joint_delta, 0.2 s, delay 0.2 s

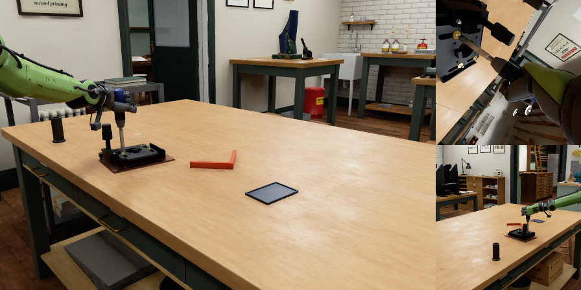R joints -16 14 87 7 -79, 474 -293 188, 80 -59 -14, 56 81 -17, 0, tips 36 62 104, 20 35 72, 6 33 72, -9 29 68. Torso joints 908. Base. Camera -475 -916 389, 89 34 -29, 36 -93 -1

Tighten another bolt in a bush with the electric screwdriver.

R506499486508499500t499503499i501510486m500509485r499511483 B500500500
